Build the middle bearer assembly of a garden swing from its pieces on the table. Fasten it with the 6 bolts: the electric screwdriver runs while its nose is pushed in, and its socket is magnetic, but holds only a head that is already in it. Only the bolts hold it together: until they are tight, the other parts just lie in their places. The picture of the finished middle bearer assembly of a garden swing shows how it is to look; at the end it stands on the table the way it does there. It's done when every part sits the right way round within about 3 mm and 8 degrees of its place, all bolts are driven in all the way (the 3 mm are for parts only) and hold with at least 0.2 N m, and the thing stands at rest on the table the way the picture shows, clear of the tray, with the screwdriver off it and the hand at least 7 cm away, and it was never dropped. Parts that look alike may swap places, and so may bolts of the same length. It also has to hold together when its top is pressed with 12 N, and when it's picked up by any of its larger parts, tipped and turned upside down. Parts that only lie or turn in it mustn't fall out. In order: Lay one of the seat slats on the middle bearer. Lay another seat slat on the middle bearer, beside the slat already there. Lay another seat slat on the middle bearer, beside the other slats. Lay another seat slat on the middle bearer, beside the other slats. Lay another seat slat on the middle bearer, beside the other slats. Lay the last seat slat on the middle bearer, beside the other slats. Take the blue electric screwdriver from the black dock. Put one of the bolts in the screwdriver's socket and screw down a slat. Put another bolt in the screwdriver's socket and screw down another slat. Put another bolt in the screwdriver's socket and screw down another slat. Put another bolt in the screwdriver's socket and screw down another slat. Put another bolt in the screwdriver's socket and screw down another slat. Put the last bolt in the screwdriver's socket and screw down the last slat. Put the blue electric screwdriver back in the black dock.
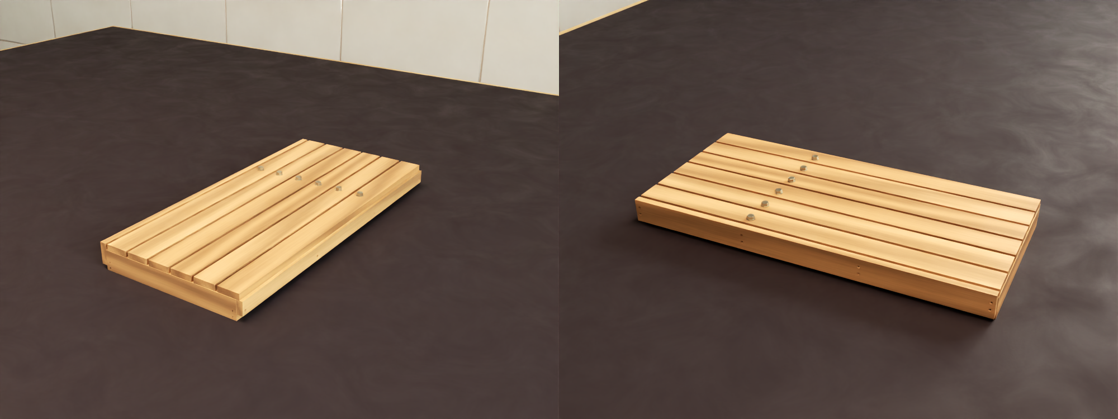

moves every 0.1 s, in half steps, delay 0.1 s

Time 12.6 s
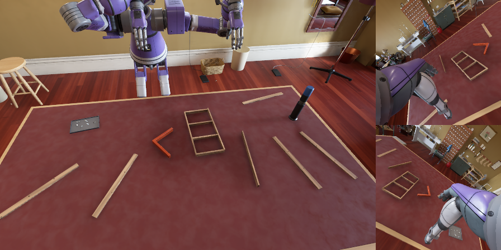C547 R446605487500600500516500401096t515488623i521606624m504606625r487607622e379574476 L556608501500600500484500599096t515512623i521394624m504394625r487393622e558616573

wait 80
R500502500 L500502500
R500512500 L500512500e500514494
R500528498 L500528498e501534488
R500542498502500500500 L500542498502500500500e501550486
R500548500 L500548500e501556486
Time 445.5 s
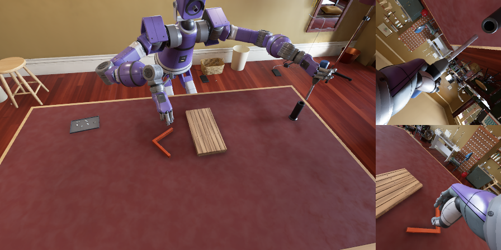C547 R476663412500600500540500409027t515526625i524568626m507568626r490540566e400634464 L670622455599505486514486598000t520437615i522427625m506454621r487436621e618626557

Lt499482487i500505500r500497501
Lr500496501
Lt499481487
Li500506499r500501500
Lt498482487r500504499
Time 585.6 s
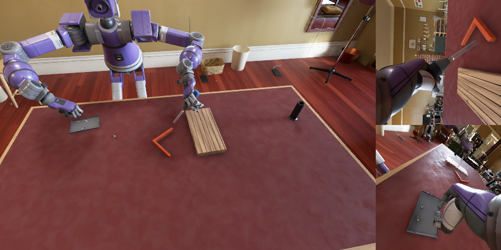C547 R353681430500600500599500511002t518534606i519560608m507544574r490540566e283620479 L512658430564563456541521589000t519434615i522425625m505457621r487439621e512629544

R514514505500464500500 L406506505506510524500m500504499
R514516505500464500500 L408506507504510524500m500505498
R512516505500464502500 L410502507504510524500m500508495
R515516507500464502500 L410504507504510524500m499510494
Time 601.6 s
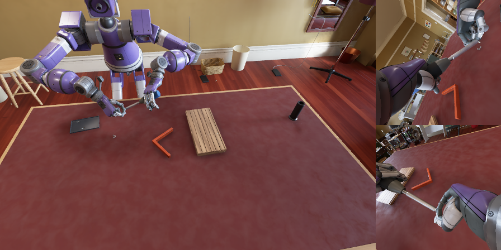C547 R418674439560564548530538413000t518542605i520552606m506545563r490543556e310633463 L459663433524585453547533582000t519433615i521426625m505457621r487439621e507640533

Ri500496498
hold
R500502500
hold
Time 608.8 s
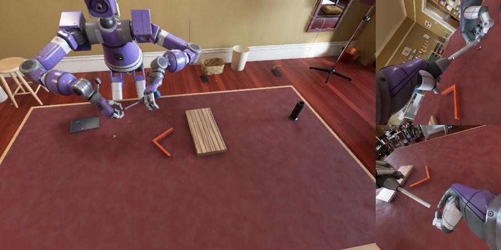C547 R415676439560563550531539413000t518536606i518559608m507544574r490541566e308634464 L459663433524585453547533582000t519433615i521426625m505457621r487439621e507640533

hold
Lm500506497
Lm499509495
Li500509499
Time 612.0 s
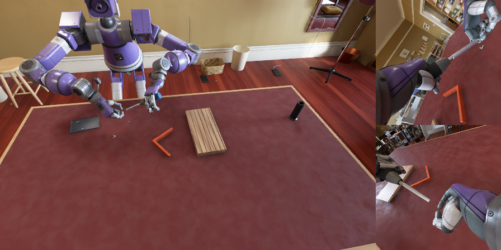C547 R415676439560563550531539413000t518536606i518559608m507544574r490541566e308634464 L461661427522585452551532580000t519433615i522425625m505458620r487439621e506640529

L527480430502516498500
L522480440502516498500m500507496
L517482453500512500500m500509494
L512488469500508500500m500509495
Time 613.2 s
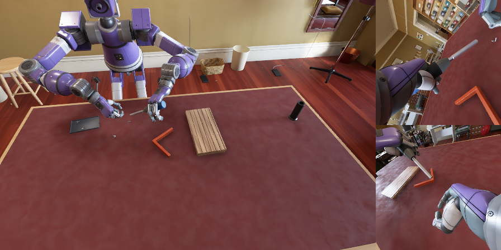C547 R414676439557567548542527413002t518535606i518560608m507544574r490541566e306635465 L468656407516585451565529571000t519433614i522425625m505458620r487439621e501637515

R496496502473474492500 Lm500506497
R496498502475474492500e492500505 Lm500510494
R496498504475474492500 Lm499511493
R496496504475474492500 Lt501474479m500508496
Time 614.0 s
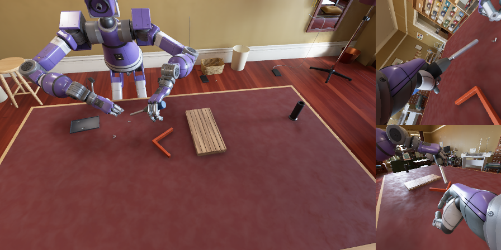C547 R412674440549577540574488434002t518535606i518560608m507544574r490541566e303638468 L468656407516585451565529571000t519433614i522426625m506457621r487439621e501637515

R496496502475472494500
R496496502477472494500 Lm500507496
R494494502477470494500 Lm500505498
R494496502480470496500
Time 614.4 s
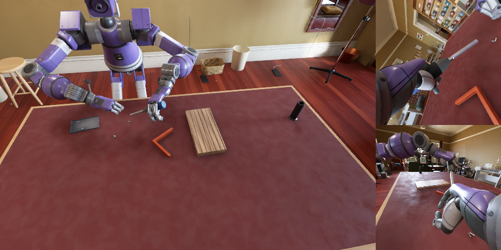C547 R411673441544582536585474454002t518535606i518560608m507544574r490541566e304641469 L468656407516585451565529571000t518433614i522426625m505458621r487439621e501637515

R496496502480470496500 Lm500507496
R496496504480470496500 Lm500509495
R496496504480468496500
R496496504480468497500e517498489 Lm500506497
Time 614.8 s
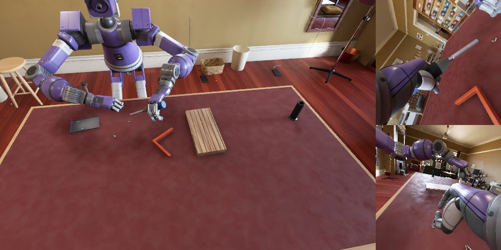C547 R410673441539586532592466480002t518535606i518560608m507544574r490541566e307644468 L468656407516585451565529571000t519433614i522426625m505458621r487439621e501637515

R494496502480470497500 Lm500505498
R494498502482470497500
R496496504482468497500 Lm500508496
R496496504482468499500 Lm500510494
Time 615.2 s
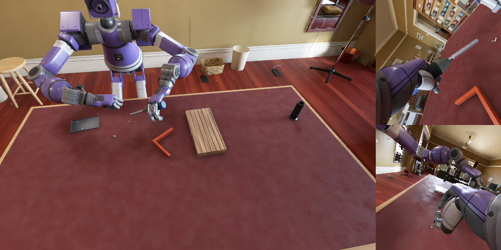C547 R409672442534590528592462508002t518535606i518560608m507544574r490541566e311644466 L468656407516585451565529571000t519433615i522426625m506457622r487439621e501638515

R496496502484468499500 Lm500509494
R494496502484468499500 Lm500507496
R496496504484466499500 Lm500504498
R496496504484466501500e527482486
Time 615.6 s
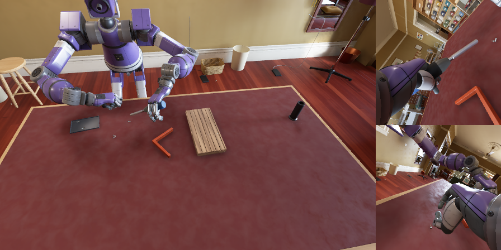C547 R408672442529593523586464535002t518535606i518560608m507544574r490541566e316643464 L468656407516585451565529571000t518433614i522426625m505459620r487439621e501638515

R496496502484468501500 Lm500507496
R496496502486468501500 Lm500509495
R496498504486466501500
R498498504486464501500 Lm500506498
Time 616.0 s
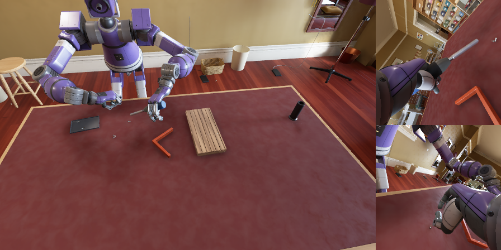C547 R406671443524595519574470560002t518535606i518560608m507544574r490541566e322640461 L468656407516585451565529571000t519433614i522426625m505458620r487439621e501637515

R498496504486466503500 Lm500504499
R496496504486466503500 Lm500505498
R496496504486464503500e529476490 Lm500509495
R496498504488466503500 Lm500510493
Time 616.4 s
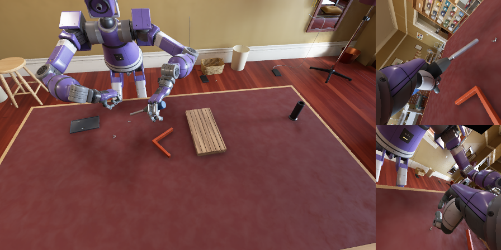C547 R406670443518597514555478580002t518535606i518560608m507544574r490541566e329637459 L468656407516585451565528571000t520433615i522426625m506456622r487439621e501637515

R496496504488466505500 Lm500509494
R498494504490466505500 Lm500505497
R498494504490466505500 Lm500503500
R496496504490464505500 Lm500504499
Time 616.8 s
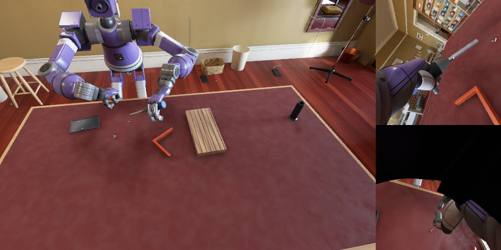C547 R405669444513599509533487594002t518535606i518560608m507544574r490541566e336632457 L468656407516585451565529571000t518433614i522426625m505459620r487439621e501637515

R496496504490464505500e528474494 Lm500508495
R496498502490466507500e523462492 Lt501474479m500510494
R496498502490466507500e526454494 Lm500508495
R496496502492464507500e528454496 Lm500504499
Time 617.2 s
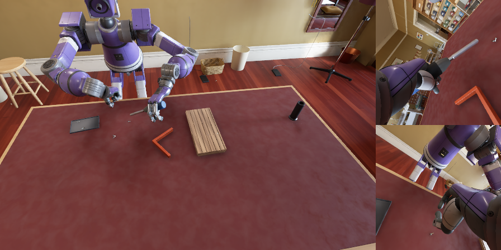C547 R404669445507600505506495600002t518535606i518560608m507544574r490541566e342627456 L468656407516585451565528571000t519433614i522426625m505458620r487439621e501638515

R496496502492466507500e526456498
R498500500494472506500e522466498 Lm500506498
R498496500496482504500 Lm500510494e502498502
R498498500498492502500
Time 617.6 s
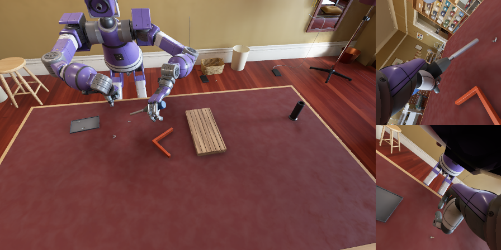C547 R403668445501600500481500598002t518535606i518560608m507544574r490541566e348617455 L468656407516585450565529571000t520433615i522426625m506456622r487439621e501638515

R500498500 Lm500507496
Lm500504499
hold
Lm500507496
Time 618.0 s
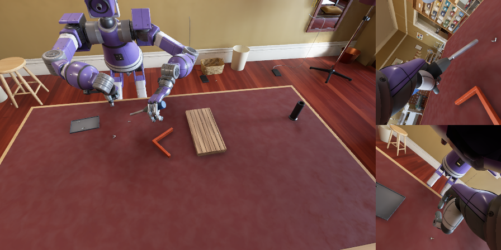C547 R402668445500600499478501597002t518535606i518560608m507544574r490541566e348616455 L468656407516585451565529571000t519433614i522426625m505457621r487439621e502637515

Lm499511493 B501499506
B505495520
Lm500507497 B510490538
Lm500505498 B513487552
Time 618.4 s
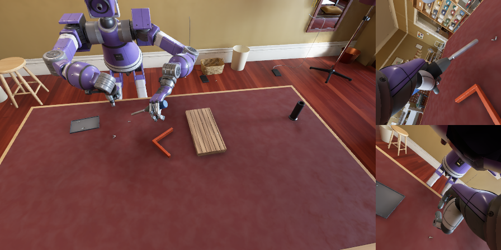C547 R405668445500600499475501597002t518535606i518560608m507544574r490541566e350616453 L472656409518585451563529572000t519433614i522426625m505459620r487439621e502637517

B515486559
Lm500507496 B515486557
B513488548
B508492533
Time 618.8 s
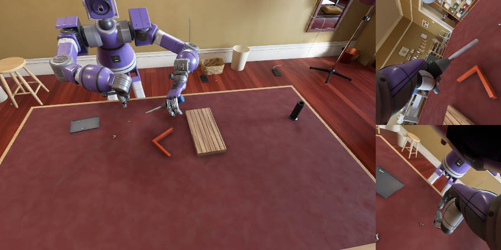C547 R420668442500600500459501591002t518535606i518560608m507544574r490541566e365616442 L491656418526585455550529582000t519433614i522426625m505458621r487439621e503637530

L500498502 B503497515
hold
hold
hold
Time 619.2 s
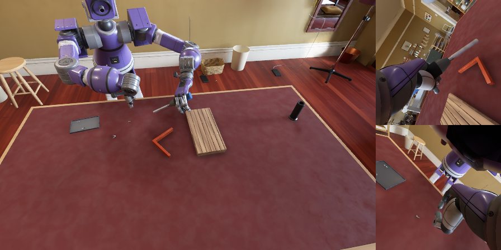C547 R425668442500600500454501589002t518535606i518560608m507544574r490541566e370616439 L498656422528585456545529585000t519433614i522426625m505458621r487439621e503637535

hold
hold
hold
hold
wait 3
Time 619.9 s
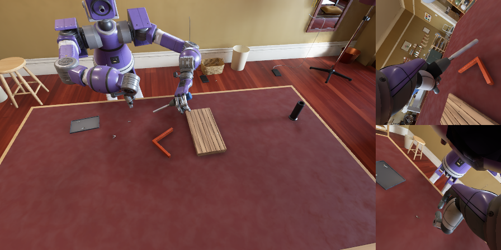C547 R425668442501600500454501589002t518535606i518560608m507544574r490541566e370616439 L498656422528585456545529585000t519433614i522426625m505458621r487439621e503637535

R500502500
R500514500
R500532500
R502554502
R502568504500498500500
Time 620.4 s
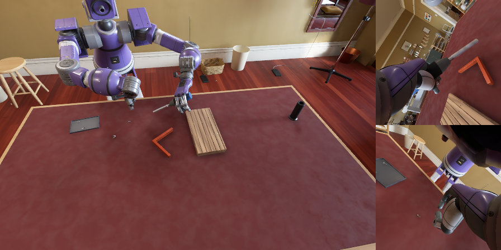C547 R425673442501600500454501589002t518535606i518560608m507544574r490541566e370618439 L498656422528585456545529585000t519433614i522426625m505458621r487439621e503637535

R502574502
R502572502e511532509
R500554502
R500532500
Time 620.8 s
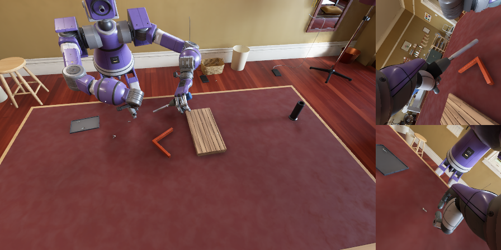C547 R425689443500600500453500588002t518535606i518560608m507544574r490541566e372627441 L498656422528585456545529585000t519433614i522426625m505458621r487439621e503637535

R500516500
R500504500
hold
hold
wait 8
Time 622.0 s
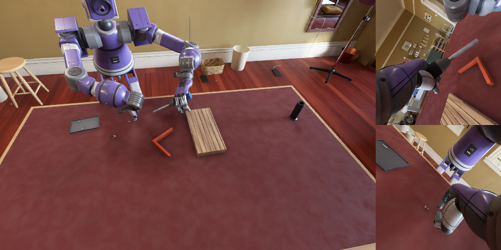C547 R425692443501600500453501588002t518535606i518560608m507544574r490541566e373629441 L498656422528585456545529585000t519433614i522426625m505458621r487439621e503637535

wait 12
Lt501474479
hold
hold
hold
Lt502474479
hold
hold
R494502498500498500500
R484508495500494500500
R475514494500494500500
R474518496500494500500
R478520498500494500500
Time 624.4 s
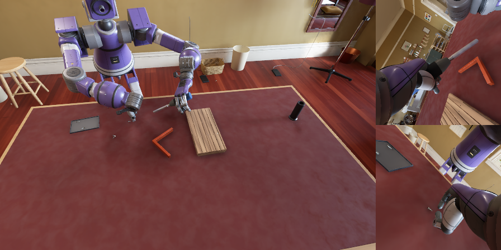C547 R422694442501600500450501587002t518535606i518560608m507544574r490541566e370629440 L498656422528585456545529585000t519433614i522426625m505458621r487439621e503637535

R488522497
R496520498
R498516500
R500512500
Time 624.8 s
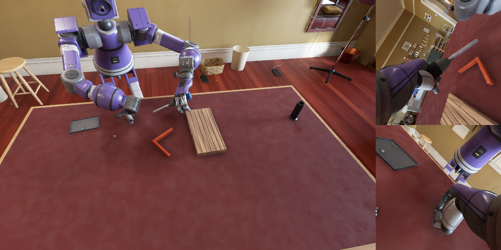C547 R419698441501600500448501586002t518535606i518560608m507544574r490541566e368632440 L498656422528585456545529585000t519433614i522426625m505458621r487439621e503637535

R500510502
R500510500
hold
Rt500501500
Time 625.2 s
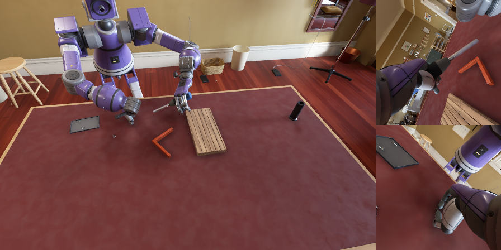C547 R419700441500600500448500585002t518535606i519559606m507544574r490541566e369633441 L498656422528585456545529585000t519433614i522426625m505458621r487439621e503637535

Rt500503499i500498500m500500498r500500499
Rt500505498i500496499m500500497r500500497
Rt500505498m500500497
Rm500500497r500500497
Ri500498501m500500497r500500497
